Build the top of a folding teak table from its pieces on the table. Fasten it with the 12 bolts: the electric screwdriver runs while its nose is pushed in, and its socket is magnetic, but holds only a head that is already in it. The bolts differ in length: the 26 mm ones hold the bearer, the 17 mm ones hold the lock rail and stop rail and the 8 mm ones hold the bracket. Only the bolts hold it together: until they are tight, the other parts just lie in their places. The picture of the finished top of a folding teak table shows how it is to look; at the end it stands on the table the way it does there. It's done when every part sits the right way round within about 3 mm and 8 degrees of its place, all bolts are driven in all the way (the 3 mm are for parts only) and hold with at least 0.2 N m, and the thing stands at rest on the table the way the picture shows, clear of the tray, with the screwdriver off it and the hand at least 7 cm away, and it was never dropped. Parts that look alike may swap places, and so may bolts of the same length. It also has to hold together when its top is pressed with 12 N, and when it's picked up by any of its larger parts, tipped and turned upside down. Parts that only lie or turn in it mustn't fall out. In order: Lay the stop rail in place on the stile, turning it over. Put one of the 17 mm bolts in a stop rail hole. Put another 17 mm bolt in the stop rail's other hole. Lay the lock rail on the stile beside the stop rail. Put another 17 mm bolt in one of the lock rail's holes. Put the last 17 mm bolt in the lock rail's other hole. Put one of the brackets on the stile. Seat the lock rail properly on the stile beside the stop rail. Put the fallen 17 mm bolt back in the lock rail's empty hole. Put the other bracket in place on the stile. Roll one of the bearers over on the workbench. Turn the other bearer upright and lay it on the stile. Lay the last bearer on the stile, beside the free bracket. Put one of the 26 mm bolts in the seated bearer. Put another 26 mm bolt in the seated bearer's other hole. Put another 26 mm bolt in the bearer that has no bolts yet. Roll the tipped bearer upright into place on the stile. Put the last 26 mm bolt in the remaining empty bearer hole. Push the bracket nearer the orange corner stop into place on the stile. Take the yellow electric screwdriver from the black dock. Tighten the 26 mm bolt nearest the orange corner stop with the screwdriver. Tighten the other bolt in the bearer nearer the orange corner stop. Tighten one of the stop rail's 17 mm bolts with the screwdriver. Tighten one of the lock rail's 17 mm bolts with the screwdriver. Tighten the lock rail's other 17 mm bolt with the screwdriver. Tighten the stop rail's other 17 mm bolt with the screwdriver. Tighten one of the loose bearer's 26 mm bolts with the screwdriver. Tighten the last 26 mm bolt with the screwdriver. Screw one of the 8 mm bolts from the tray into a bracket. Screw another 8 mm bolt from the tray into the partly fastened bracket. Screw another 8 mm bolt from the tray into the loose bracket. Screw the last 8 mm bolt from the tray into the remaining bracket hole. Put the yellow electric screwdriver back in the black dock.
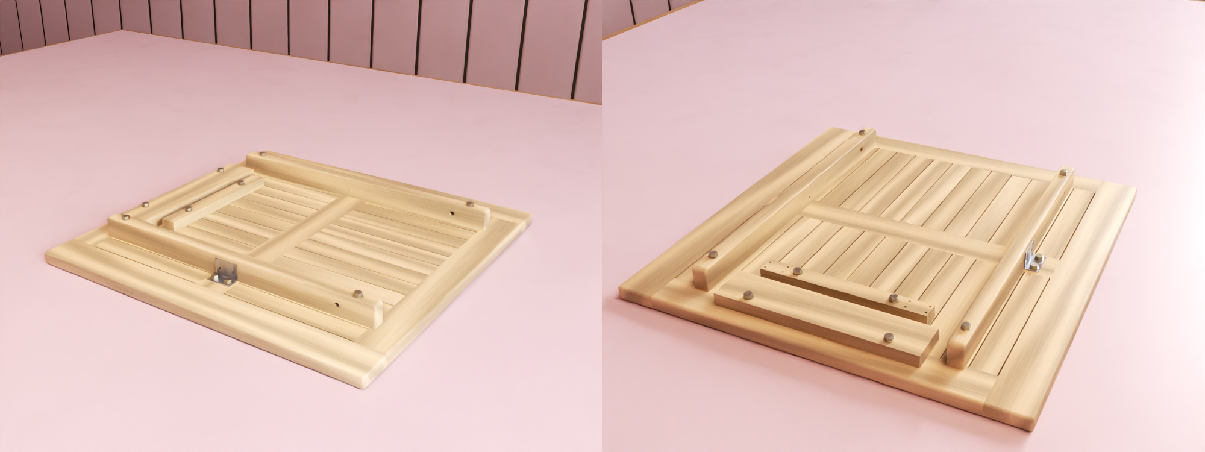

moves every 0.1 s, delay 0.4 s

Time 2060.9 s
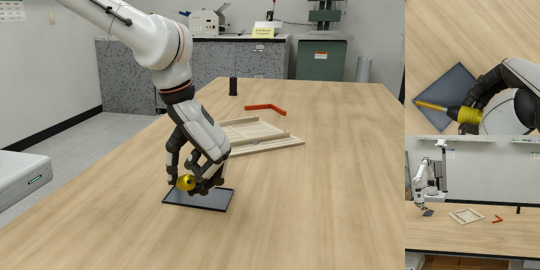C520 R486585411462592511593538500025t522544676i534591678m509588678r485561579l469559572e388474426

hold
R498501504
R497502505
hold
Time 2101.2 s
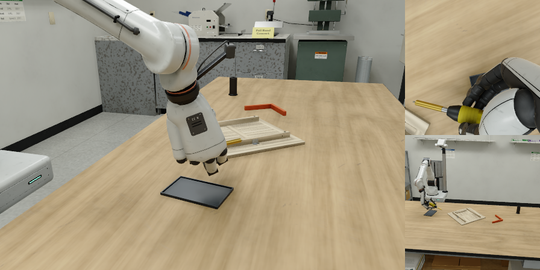C520 R499577439501556583532578447024t521544676i534591678m509589678r485561579l469559572e391475426

R507496514508514508500
R507496514508513508500
R506496514509513509500
R506496515509513509500
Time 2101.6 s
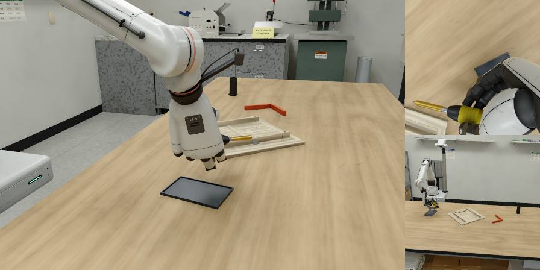C520 R503575445514546588512587452024t521545676i534591678m509589678r485561579l469559572e392476427

R506495515508512509500
R507495515508512510500
R507496515508512510500
R507496515508512510500
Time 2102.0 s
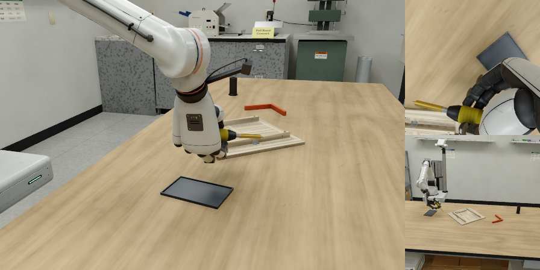C520 R507574452527538588491592463024t521545676i534591678m509589678r485561579l469559572e395478428

R507495515508511510500
R507494515508511511500
R507495515507511511500
R507495515507511511500
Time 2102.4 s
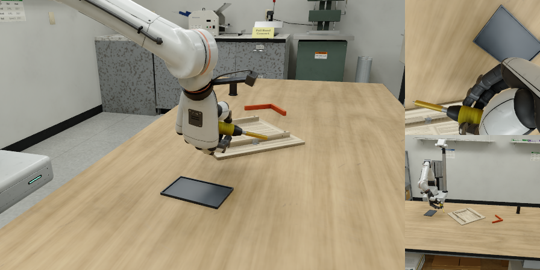C520 R511572458538533587473593476024t521545676i534591678m509589678r485561579l469559572e397479429

R507494515508510512500
R508494515508510512500
R508495516507510512500
R507494517507510512500
